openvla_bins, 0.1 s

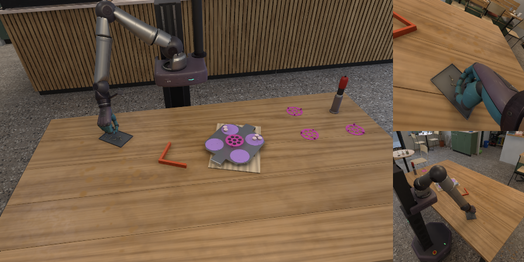R -404 7 1380, 32 73 61, -12 67 -74, 0, tips 17 38 106, 19 52 108, 6 43 71, -10 40 63, -21 39 57. Base. Camera 877, -4 -78 -62

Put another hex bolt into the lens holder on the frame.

136 133 119 133 114 128 0 128 128 128 128 128 128 128 128 128 128 128 128 128 128 129 128 128 128
